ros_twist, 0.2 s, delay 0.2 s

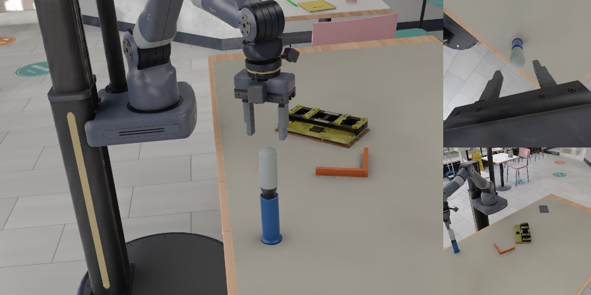R 332 -531 262, 0 0 -100, 86 -50 0, 60. Base. Camera 230 -1601 763, 1 90 -44, 100 -5 -8

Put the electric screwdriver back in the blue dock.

finished: true
